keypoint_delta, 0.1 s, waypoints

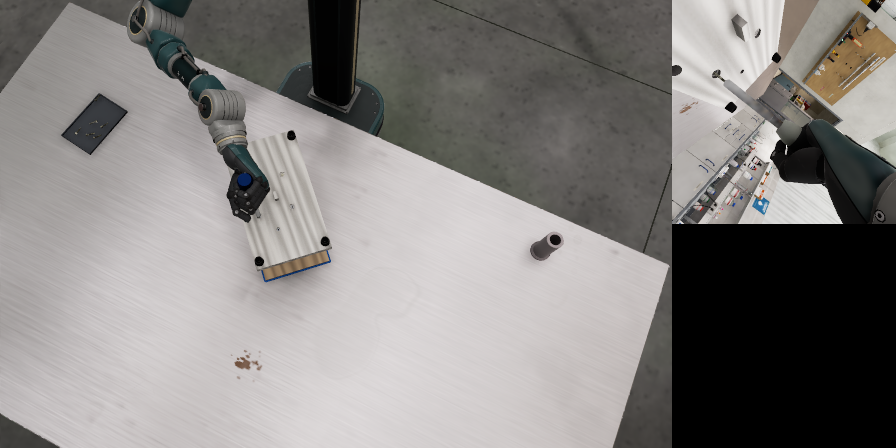R -185 1012 331, -34 9 -94, 94 12 -33, 0, tips 35 64 102, 20 38 68, 5 36 68, -9 33 63, -22 31 60. Base. Camera 1310, 1 95 31, 100 -1 0

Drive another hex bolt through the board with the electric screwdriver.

R500501502501501501501501501t499501499i500507489m500508492r499509492l499511488 B500500500
